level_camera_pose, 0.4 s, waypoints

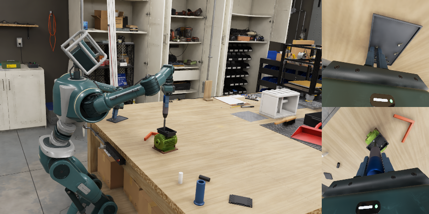R 59 505 1802, 0 100 1, -16 -1 99, 35. L -319 777 2334, -14 97 -20, 81 0 -59, 9. Base. Camera 795, 2 28 96, 100 -6 0
R515626701500600501484499599035 L420694834486597480581500441009 B500500500

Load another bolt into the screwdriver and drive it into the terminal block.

R515626701500600501484499599000 L420693834486597480581500441010
